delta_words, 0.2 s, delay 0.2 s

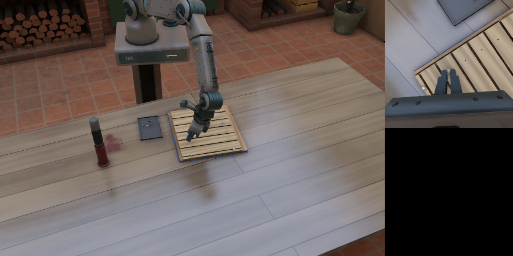R -16 1041 1113, -37 92 11, 28 0 96, 6. Base. Camera 1097, 0 66 75, 100 0 0

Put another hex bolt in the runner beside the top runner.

R right 2 down 14 near 1 tipaway 2 tipleft 6 close 3
